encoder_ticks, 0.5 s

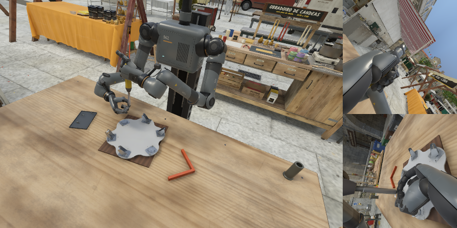R joints 2 15 -1 106 90 -78 45, 478 -67 140, -39 92 9, 81 39 -45, 0, tips 18 40 107, 24 53 109, 6 44 69, -13 41 61. L joints 24 13 -18 113 105 -61 37, 436 -109 371, -69 -71 14, -72 68 -13, 0, tips 69 -94 79, 24 -37 69, 6 -35 67, -12 -32 63. Torso joints 637. Camera 1036 405 690, -72 -30 -63, -46 88 11
2065,2223,2032,3256,3072,1163,2559,0,18,40,107,24,53,109,6,44,69,-13,41,61,2318,2192,1840,3335,3245,1358,2470,0,69,-94,79,24,-37,69,6,-35,67,-12,-32,63,637

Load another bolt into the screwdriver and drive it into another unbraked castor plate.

2066,2225,2036,3253,3076,1161,2557,0,20,43,106,25,49,106,6,44,68,-13,41,61,2319,2194,1839,3336,3244,1358,2471,0,67,-95,79,24,-38,64,6,-38,62,-12,-36,59,638
